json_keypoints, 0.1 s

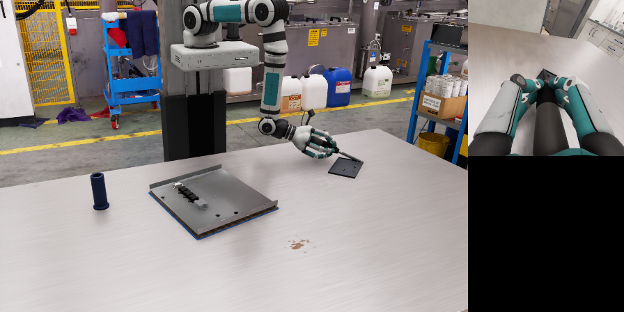R 523 349 53, 54 79 -31, 57 -61 -55, 22, tips 0 -20 146, 19 -5 146, 11 15 147, -10 15 146, -18 -5 146. Base. Camera 1704 -527 650, -85 35 -40, 38 93 0
{"arm": {"points": [459.0, 255.0, 90.3, 511.3, 362.0, 64.6, 535.2, 336.7, 41.8], "thumb": [0.0, -19.8, 145.8], "index": [18.9, -5.1, 146.5], "middle": [11.0, 14.8, 146.5], "ring": [-10.3, 15.0, 146.1], "little": [-18.2, -5.3, 145.8]}, "base": [0.0, 0.0, 0.000]}

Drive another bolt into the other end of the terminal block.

{"arm": {"points": [459.0, 255.7, 92.4, 509.4, 364.1, 67.0, 535.0, 336.3, 40.8], "thumb": [1.0, 12.9, 122.0], "index": [-25.1, 6.9, 104.5], "middle": [-15.1, -22.2, 104.5], "ring": [14.2, -18.1, 110.2], "little": [22.3, 7.9, 108.4]}, "base": [0.0, -0.1, 0.000]}
